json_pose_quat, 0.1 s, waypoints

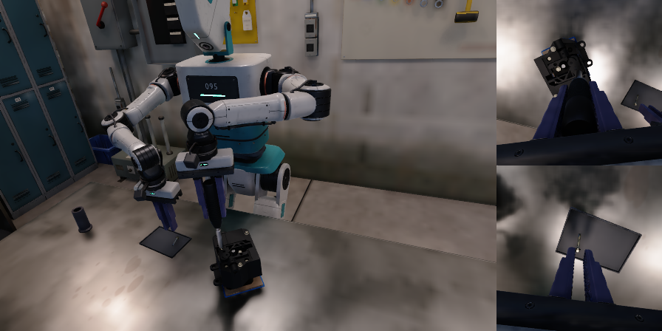R 485 -18 75, -9 -1 -100, 10 -100 0, 14. L 540 201 221, 0 0 -100, 42 -91 -1, 33. Base. Camera 1073 581 703, -78 -40 -48, -41 91 -9
{"right": {"position": [0.485, -0.018, 0.075], "rotation": [0.001, 0.998, 0.049, -0.044], "gripper": 0.014}, "left": {"position": [0.540, 0.201, 0.221], "rotation": [0.002, -0.976, -0.217, 0.002], "gripper": 0.033}, "base": [0.000, 0.000, 0.000]}

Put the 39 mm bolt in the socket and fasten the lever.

{"right": {"position": [0.484, -0.018, 0.075], "rotation": [-0.001, 0.998, 0.048, -0.046]}, "left": {"position": [0.540, 0.201, 0.214], "rotation": [-0.003, -0.976, -0.217, 0.003], "gripper": 0.000}}
